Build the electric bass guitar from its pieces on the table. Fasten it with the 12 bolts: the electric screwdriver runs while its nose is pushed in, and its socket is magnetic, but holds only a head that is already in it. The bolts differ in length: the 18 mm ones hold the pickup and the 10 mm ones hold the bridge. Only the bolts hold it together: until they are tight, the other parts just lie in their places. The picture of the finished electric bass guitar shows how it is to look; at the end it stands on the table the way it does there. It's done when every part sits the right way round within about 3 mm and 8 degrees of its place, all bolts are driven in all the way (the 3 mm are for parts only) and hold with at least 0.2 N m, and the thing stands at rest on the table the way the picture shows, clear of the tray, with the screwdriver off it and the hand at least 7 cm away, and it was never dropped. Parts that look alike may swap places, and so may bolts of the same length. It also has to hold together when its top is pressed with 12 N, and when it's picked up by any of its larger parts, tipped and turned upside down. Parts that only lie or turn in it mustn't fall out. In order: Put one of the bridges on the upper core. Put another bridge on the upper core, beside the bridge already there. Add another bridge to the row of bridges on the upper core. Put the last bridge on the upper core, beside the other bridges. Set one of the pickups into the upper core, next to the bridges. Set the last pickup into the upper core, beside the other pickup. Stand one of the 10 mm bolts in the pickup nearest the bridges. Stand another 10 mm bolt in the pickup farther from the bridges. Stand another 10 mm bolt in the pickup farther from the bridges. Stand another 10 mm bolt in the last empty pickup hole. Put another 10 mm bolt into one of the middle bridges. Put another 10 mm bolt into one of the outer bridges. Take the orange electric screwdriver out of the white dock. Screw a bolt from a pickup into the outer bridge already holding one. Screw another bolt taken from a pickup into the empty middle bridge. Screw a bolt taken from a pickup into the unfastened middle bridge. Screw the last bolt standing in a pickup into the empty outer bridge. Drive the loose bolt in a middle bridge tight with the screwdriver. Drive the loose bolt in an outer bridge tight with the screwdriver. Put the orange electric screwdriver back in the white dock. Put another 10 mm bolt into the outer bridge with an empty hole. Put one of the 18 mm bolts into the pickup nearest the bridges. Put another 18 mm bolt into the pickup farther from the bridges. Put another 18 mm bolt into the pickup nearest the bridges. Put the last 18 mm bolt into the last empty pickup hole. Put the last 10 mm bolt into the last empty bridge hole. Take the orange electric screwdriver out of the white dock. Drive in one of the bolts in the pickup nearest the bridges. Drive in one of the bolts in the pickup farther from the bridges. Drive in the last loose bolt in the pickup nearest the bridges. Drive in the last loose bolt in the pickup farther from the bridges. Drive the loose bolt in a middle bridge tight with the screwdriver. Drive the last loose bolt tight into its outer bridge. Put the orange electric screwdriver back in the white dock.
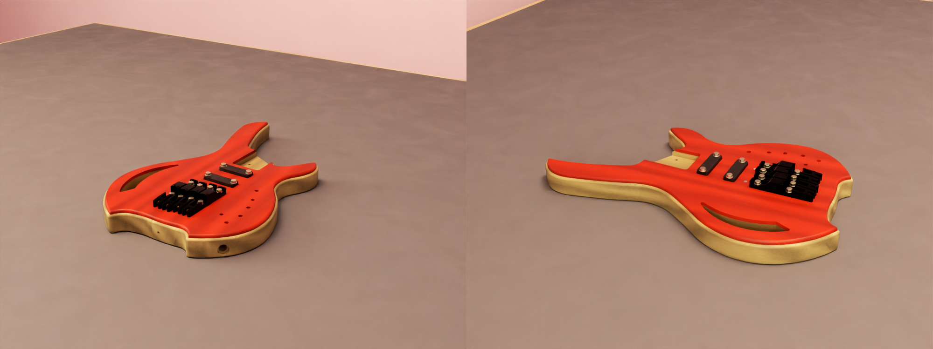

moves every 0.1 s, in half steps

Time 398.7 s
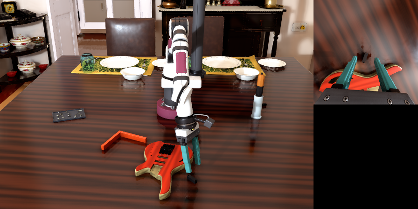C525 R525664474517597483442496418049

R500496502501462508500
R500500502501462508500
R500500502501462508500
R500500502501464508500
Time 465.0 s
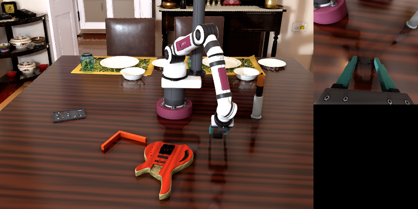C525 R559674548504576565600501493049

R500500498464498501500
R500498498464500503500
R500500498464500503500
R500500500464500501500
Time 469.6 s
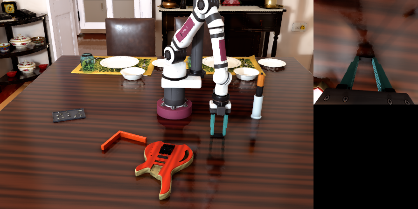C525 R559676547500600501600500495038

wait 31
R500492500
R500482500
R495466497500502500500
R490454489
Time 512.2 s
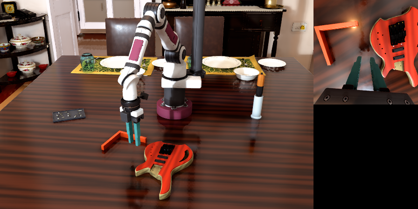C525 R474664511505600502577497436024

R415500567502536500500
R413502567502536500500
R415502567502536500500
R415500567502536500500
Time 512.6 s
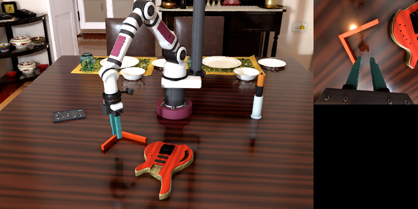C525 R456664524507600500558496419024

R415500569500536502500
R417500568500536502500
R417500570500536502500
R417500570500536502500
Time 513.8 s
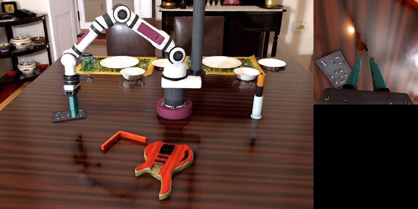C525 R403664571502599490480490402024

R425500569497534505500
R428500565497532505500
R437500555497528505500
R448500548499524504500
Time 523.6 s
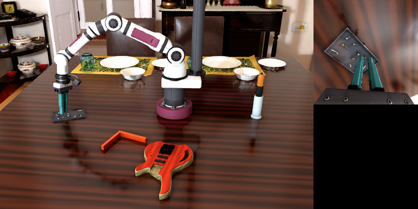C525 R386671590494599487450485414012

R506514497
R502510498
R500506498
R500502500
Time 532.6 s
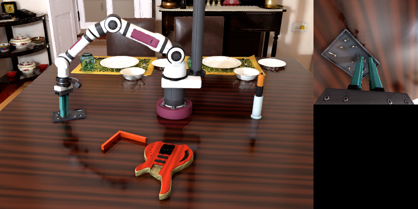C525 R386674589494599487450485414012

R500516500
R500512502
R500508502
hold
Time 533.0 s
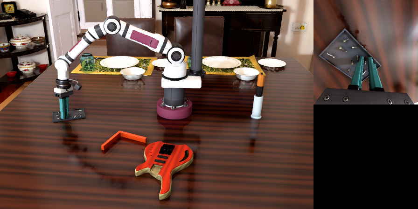C525 R386676589495599486450486414012

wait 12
R500504500500500500496
hold
hold
R500504498500500502497
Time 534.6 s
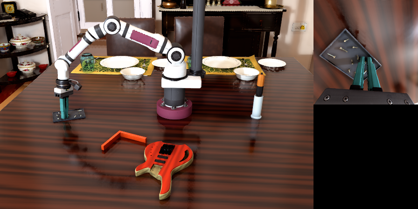C525 R387677589495599487450486414007

hold
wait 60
R500502498
R500494498
R501484496498500498500
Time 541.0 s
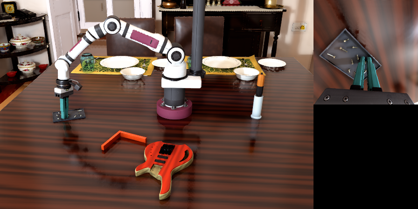C525 R386676589494599487450486414006

R511470490497500496500
R522460481497498492500
R540460466494498487500
R558464451493496481500
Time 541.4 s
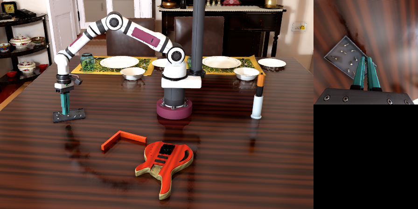C525 R391669585499599484450486414006

R574472439491494477500
R583478434490494473500
R589486431490494471500
R589490433490494469500
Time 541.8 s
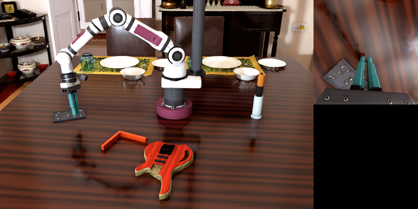C525 R405664573514597479451489413006

R591494430488494469500
R591496428488494469500
R589498429490494469500
R587498433490494469500
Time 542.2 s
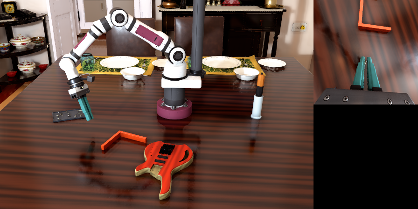C525 R424663558534590473453492412006

R585496433490494469500
R585496431490494469500
R587494431490494469500
R589494431488494469500
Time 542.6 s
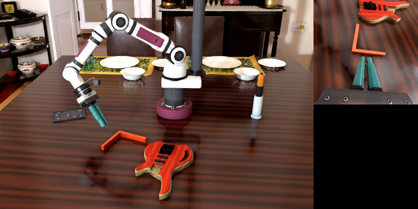C525 R442663544553579470455496411006

R591494432488494469500
R592494434490494469500
R590494437490494469500
R588494437490496471500
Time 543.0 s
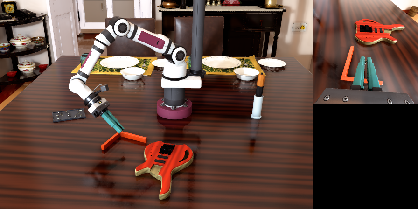C525 R463661528571562467460498409006

R588494437490496471500
R586494437490496471500
R586496437490496471500
R586498439490496471500
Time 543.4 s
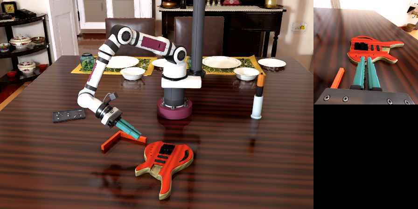C525 R481660515583545467463500407006

R583500442490496473500
R575502443490498475500
R566506450491498479500
R555508460494498483500
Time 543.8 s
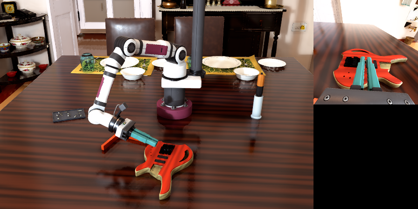C525 R497660503590528467466501406006

R544512469494500487500
R535514477494502489500
R522514487
R511512494499500496500
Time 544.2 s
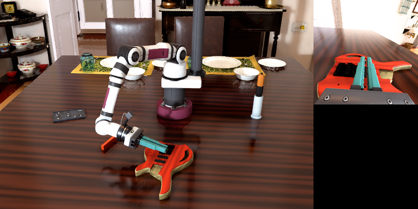C525 R504663499592520467466500406006

R506508497
hold
hold
hold
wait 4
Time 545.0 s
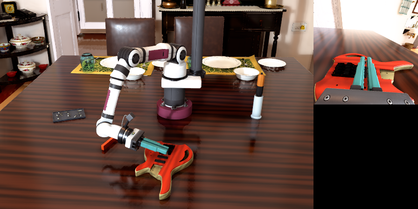C525 R506664498593519467466500406006

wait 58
R500502500500500498500
R500508500503500493500
R500512500503500493500
R500512500503500495500
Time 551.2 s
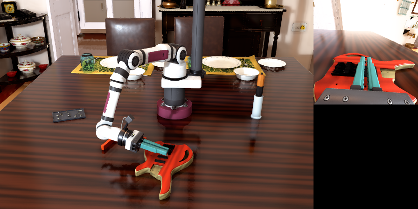C525 R506665498593516467466503406006

R500510500
R500508502
R500504500
R500504500
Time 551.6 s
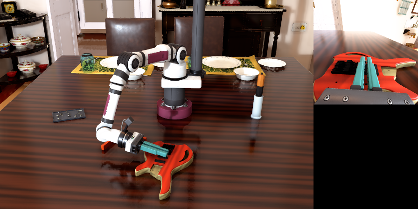C525 R506667498593516467467504406006

R500504500
hold
hold
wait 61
R500502500
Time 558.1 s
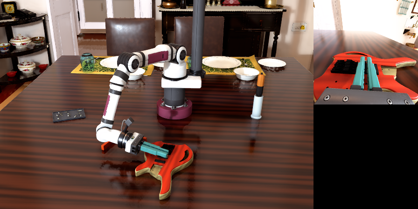C525 R505667498593516467466504406006

R500504500
R500506500
R500506500
hold
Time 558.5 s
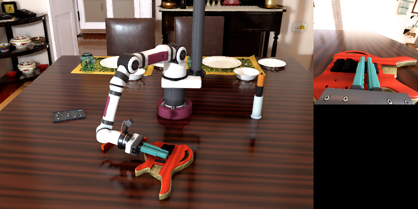C525 R505668498593516467467504406006

R500502500
hold
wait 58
R500500500500500500504
hold
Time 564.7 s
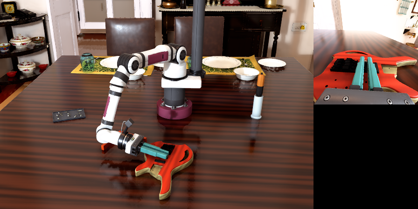C525 R505669498593516467466504406010

hold
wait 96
R500498500
R500490500
R498480502498500502500
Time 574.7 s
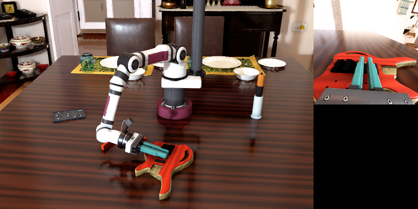C525 R505667498593516467466504406010

R490472514495496505500
R479466525489490510500
R467470539486484514500
R457478551482480519500
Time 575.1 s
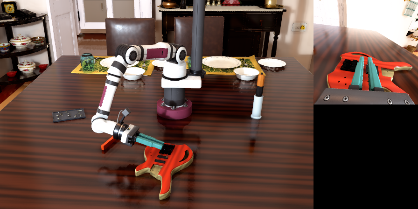C525 R500661505594522473474493404010

R448486560481476523500
R447492564481474523500
R443496565481474523500
R443498565481474525500
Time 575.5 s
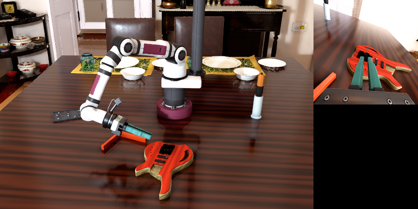C525 R490660516593533483490479403010

R442502563481472525500
R442504563481472525500
R440506563481472525500
R442504563481472525500
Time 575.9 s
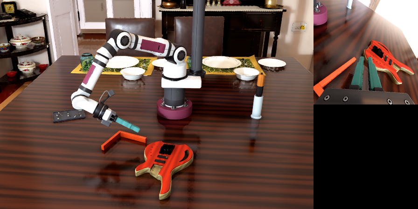C525 R477660531587549495515464408010

R442504561483472523500
R440506561483474523500
R438506559481472523500
R438504559481472523500
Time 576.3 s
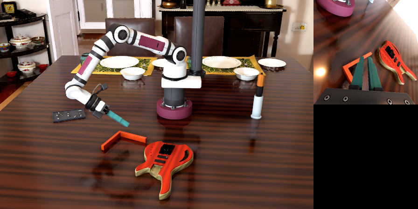C525 R466661542579561502535457417010

R434504560483472523500
R434506562483472525500
R434506562483470525500
R434504562483470523500
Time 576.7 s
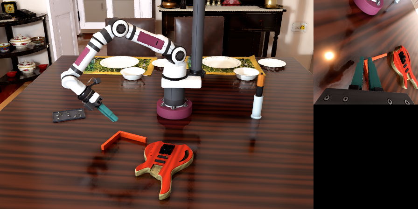C525 R451662556566575508560455434010

R434504562483470523500
R432504562485470524500
R432504562485470524500
R430504560483470523500
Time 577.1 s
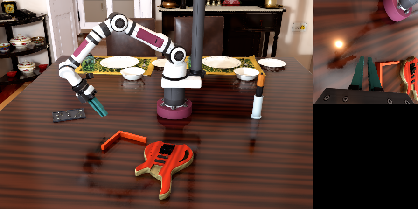C525 R437663569551586510578459453010

R430504559483470523500
R429506557485470522500
R429508557485470522500
R429508557485472522500
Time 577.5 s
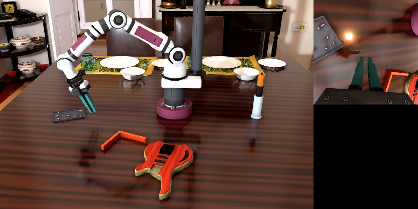C525 R422664581536593508591467476010

R433510556485472522500
R437514553485474520500
R442518547489476520500
R451522541492480517500
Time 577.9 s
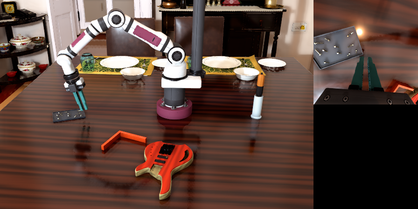C525 R411667590523597504597477493010

R462526534494484515500
R471526524493486511500
R482524515
R491520507499496504500
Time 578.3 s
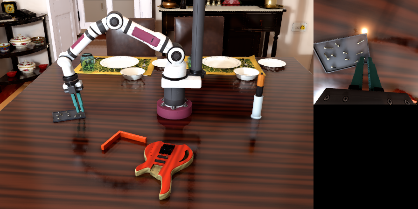C525 R405672596516599501599484504010

hold
R498504500
hold
R500500500
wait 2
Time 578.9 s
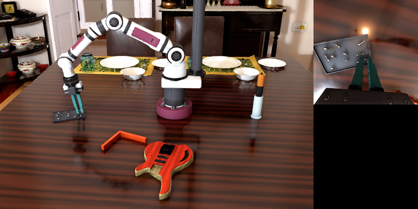C525 R405673596515599501599485504010

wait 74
R500502500500502500500
R502504498502504500500
R504508497502504500500
R502514500
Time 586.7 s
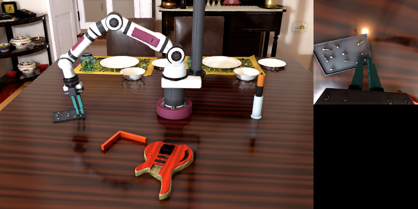C525 R405675595515599502599485502010

R500516500
R500512500500500500497
R500506500
R500504500500502500497
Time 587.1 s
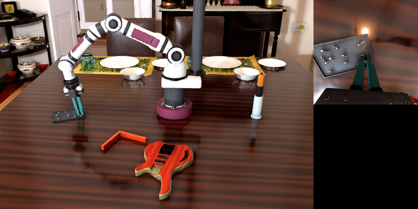C525 R405676596515599502599485502007

R502504500500500500497
R502502500500500500500
hold
hold
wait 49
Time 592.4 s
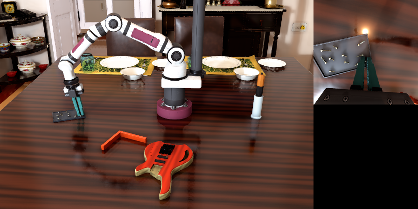C525 R405676595515599502599485501006

hold
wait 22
R500496500
R502486500
R507472493500504498500
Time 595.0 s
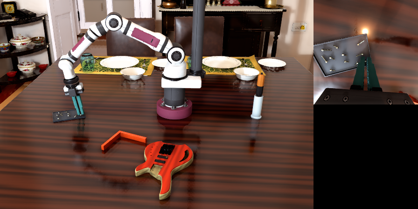C525 R406674595515599502599485501006

R518462481503508493500
R532458467507514489500
R548462453510520484500
R559472443511526480500
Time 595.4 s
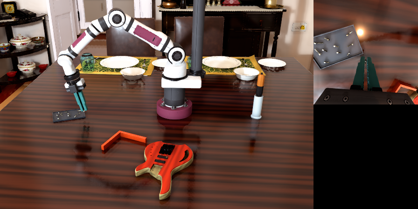C525 R412667589522598504597479491006

R564480440513528478500
R568486440515528478500
R568488440517528477500
R570492438515530478500
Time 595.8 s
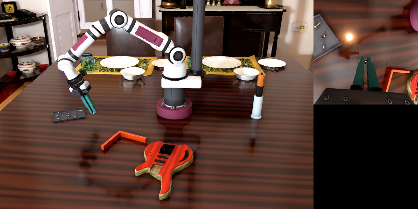C525 R425664577537593509589467469006

R568494436515530478500
R570496436515530476500
R567496434515530476500
R567498434515528476500
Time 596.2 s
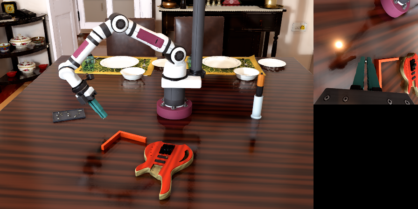C525 R441662562554583510573459445006

R567498432515528478500
R565498432515530478500
R565496434515530476500
R566496436515528476500
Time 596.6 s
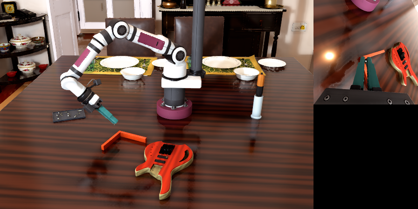C525 R455662548569573506553456427006

R563494434515528476500
R561494435515528478500
R561496435517528477500
R561496435517528475500
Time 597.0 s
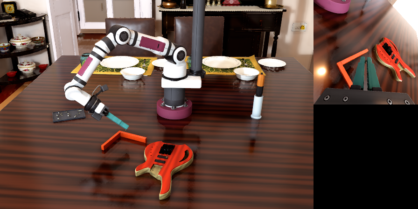C525 R467661535580560501531460414006

R559498435517528475500
R559496435517526475500
R559496433517526475500
R557496433517528475500
